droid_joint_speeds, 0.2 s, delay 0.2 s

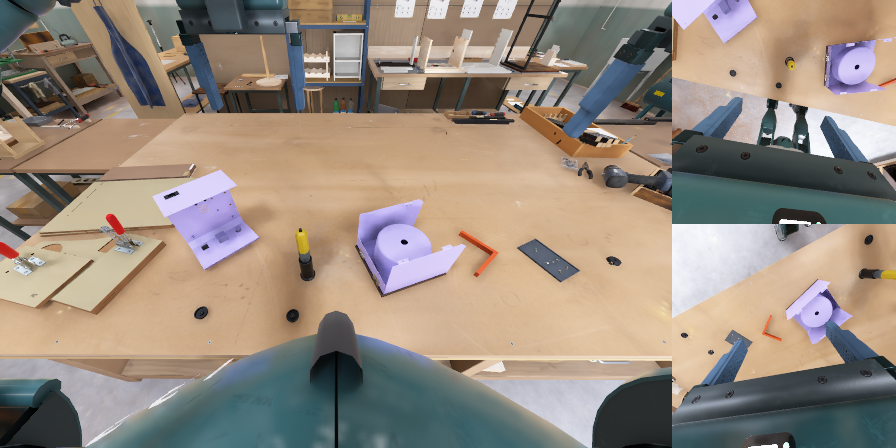R joints -4 127 26 103 -48 94 -142, 366 -343 516, 6 5 -100, 19 98 6, 110. L joints 113 24 -77 79 -72 116 -119, 460 113 522, 0 0 -100, 0 -100 0, 110. Torso joints 460. Base. Head 0 46. Camera 110 1 628, 69 0 -72, 0 -100 0

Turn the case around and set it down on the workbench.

[0.50, -0.47, -0.42, 0.07, -0.22, 0.07, 0.37, 0.00, 0.00, -0.01, 0.00, -0.01, 0.00, 0.00, 0.00, 0.00, 0.000, 0.000, 0.000, 0.00, 0.00, 0.00]
